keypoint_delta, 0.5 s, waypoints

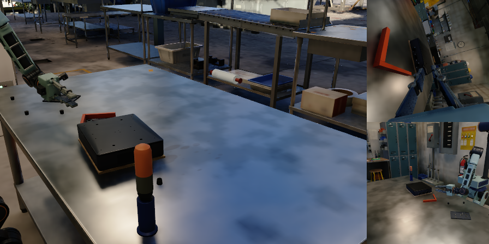R -429 426 1256, 75 14 -65, 7 -99 -14, 24. Base. Camera 532, 0 38 92, 100 1 0

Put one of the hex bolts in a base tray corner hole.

R500499505497506498498498495
